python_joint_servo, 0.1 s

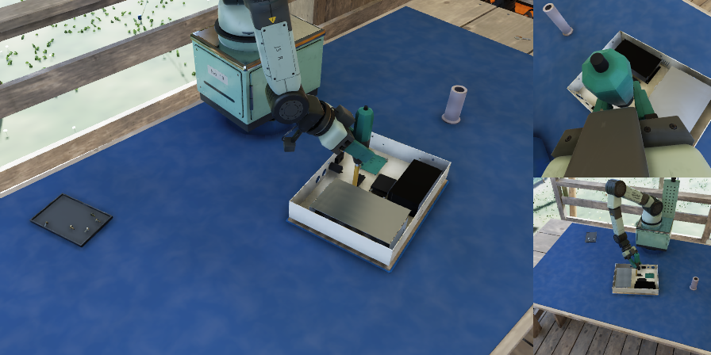R joints 42 48 15 134 -91 -37 -1, 371 -40 129, 37 65 -66, 87 -50 0, 38. Camera 876 -760 830, -55 49 -68, 67 74 0
arm.servo_j([0.728, 0.846, 0.258, 2.331, -1.585, -0.653, -0.022])
arm.gripper.move(0.038)

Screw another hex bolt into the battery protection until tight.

arm.servo_j([0.728, 0.841, 0.259, 2.334, -1.585, -0.653, -0.021])
arm.gripper.move(0.028)
